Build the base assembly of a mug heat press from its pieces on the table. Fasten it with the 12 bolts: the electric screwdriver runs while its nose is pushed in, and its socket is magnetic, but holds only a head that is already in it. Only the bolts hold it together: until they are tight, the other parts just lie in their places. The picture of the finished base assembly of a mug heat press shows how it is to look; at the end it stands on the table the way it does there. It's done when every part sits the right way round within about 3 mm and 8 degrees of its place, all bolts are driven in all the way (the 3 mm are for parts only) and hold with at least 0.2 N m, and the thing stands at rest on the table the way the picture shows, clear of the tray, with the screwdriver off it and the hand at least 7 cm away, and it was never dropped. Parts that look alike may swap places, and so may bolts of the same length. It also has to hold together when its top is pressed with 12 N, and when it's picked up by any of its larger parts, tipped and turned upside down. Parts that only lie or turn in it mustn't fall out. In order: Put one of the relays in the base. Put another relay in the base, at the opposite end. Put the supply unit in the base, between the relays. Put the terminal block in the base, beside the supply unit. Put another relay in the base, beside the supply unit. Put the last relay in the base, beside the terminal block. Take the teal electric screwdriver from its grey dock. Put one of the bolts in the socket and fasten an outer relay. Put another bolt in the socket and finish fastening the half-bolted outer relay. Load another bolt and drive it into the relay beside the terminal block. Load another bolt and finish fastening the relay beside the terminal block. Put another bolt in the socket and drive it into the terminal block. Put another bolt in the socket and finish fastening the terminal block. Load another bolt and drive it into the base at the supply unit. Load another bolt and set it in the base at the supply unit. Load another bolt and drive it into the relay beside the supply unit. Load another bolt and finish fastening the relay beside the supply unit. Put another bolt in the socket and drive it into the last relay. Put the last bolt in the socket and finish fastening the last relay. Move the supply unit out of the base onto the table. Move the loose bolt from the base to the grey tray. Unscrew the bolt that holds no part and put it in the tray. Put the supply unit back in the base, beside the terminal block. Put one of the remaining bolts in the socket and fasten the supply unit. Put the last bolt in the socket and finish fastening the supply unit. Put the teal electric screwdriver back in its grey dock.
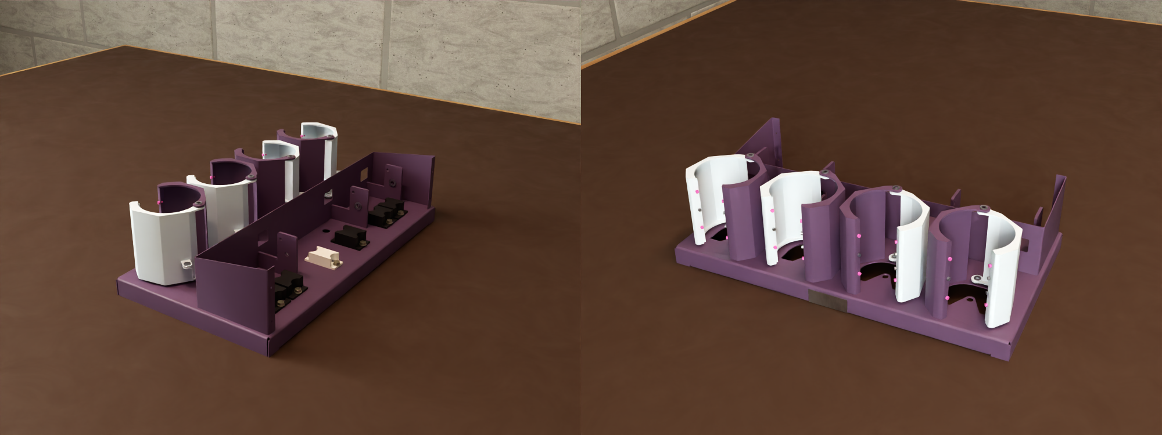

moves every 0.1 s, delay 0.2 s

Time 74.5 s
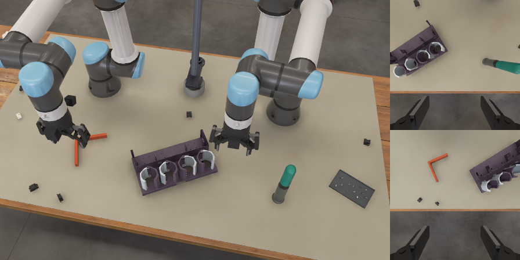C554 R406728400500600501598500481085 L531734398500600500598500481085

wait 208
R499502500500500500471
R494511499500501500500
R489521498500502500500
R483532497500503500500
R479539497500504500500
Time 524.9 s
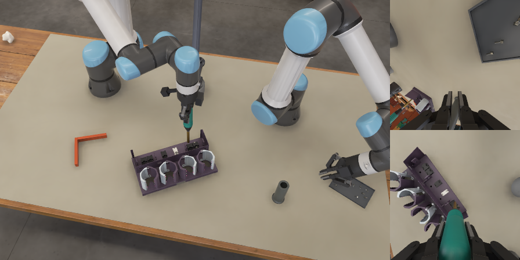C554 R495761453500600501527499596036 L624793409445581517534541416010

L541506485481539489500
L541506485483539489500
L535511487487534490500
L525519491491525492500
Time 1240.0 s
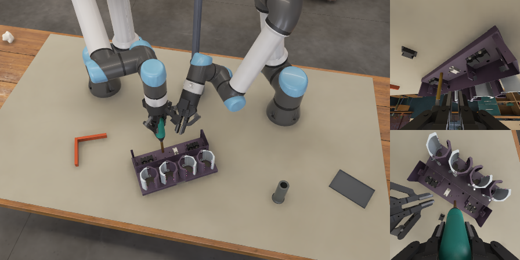C554 R468766445498600502442501419036 L486787456470570436591500458010

hold
hold
hold
hold
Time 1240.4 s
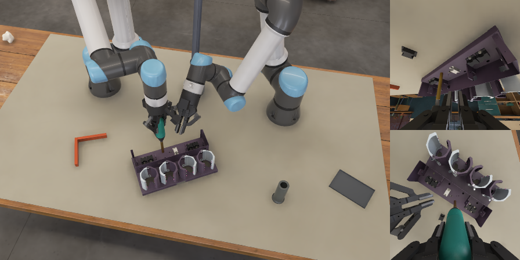C554 R468766445498600502442501419036 L486787456470570436591500458010

hold
hold
hold
hold
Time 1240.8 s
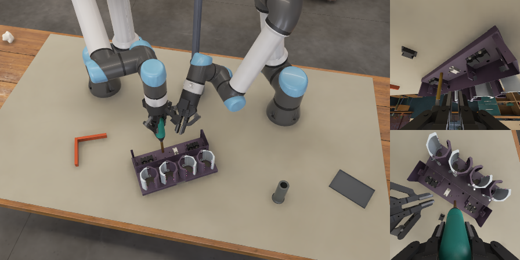C554 R468766445498600502442501419036 L486787456470570436591500458010

hold
R500499500500495500500
R500499499500487500500
R500499499500475500500
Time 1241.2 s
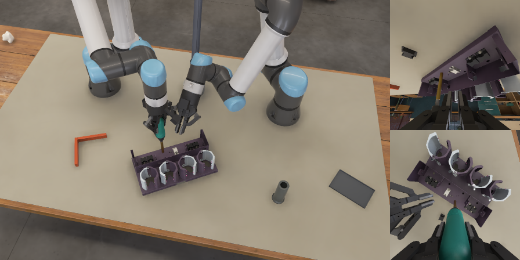C554 R468766445498600502442501419036 L486787456470570436591500458010

R500499499499462500500
R500499499499453500500
R500499499500451500500
R500499498500450499500
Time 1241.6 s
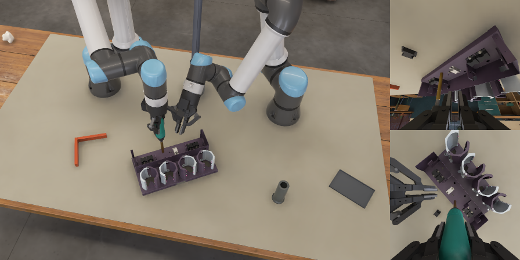C554 R468766445498600501475501403036 L486787456470570436591500458010

R501499499500450499500
R501499499500449500500
R501499499500450500500
R501499499500449499500
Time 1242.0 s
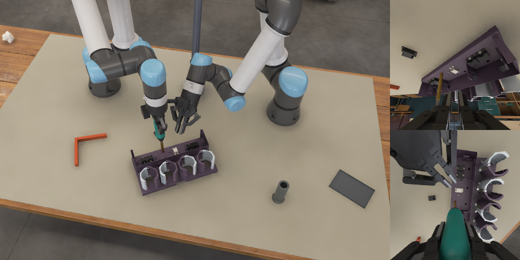C554 R468766444498600500549501413036 L486787456470570436591500458010

R501499500500450499500
R502499500500450500500
R502499500500449500500
R501499500500450499500
